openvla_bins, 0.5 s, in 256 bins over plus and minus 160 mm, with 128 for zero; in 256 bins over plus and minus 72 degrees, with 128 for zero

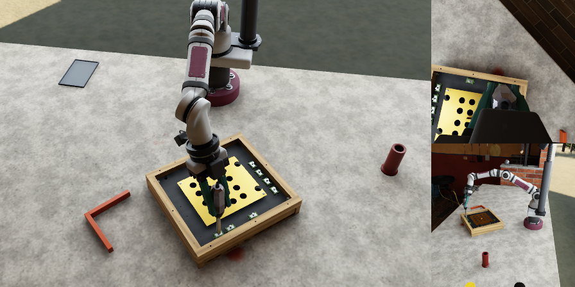R 9 139 947, 22 84 50, -81 44 -39, 29. Camera 966, 0 -68 -73

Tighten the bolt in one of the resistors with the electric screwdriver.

128 128 127 128 128 128 0
